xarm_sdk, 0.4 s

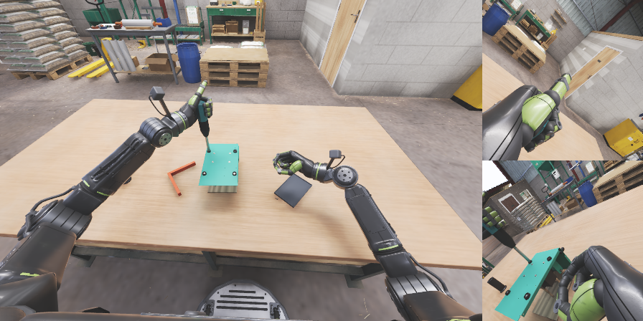R 497 -96 917, -13 94 -31, 99 14 0, 0, tips 17 40 106, 19 51 107, 6 44 68, -10 41 60, -22 40 54. L 622 91 1087, 30 -95 -8, -95 -30 -2, 0, tips 65 -96 79, 22 -34 67, 5 -32 69, -11 -31 69, -28 -46 78. Base. Head 2 47. Camera 101 2 1369, 68 2 -73, 3 -100 0
right.set_servo_cartesian([497.0, -96.1, 917.1, 179.9, -72.0, 97.9])
right.set_gripper_position(0)
right.move_thumb(17.3, 39.6, 106.0)
right.move_index(19.3, 50.8, 107.5)
right.move_middle(6.2, 43.9, 67.6)
right.move_ring(-10.2, 41.0, 59.9)
right.move_little(-21.7, 40.3, 54.2)
left.set_servo_cartesian([622.1, 91.4, 1086.7, -167.1, -85.4, -85.2])
left.set_gripper_position(0)
left.move_thumb(64.9, -95.8, 79.5)
left.move_index(22.5, -33.6, 66.8)
left.move_middle(5.3, -32.0, 69.4)
left.move_ring(-11.0, -30.7, 69.2)
left.move_little(-28.5, -45.6, 78.0)
base.move(0.0, 0.0, 0.0)
head.move(2.0, 46.9)

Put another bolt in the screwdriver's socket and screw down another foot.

right.set_servo_cartesian([497.1, -96.0, 917.1, 179.9, -72.0, 97.9])
right.move_thumb(17.5, 42.1, 104.9)
right.move_index(19.5, 48.9, 106.2)
right.move_middle(6.1, 43.9, 67.4)
right.move_ring(-10.3, 41.2, 59.7)
right.move_little(-21.2, 40.4, 54.8)
left.set_servo_cartesian([623.2, 92.1, 1080.6, -171.5, -85.6, -80.8])
left.move_thumb(64.7, -95.9, 79.4)
left.move_index(22.4, -36.6, 60.9)
left.move_middle(5.3, -36.2, 61.6)
left.move_ring(-11.8, -33.1, 63.5)
left.move_little(-28.6, -45.0, 76.1)
base.move(0.0, 0.1, 0.0)
head.move(2.0, 47.0)
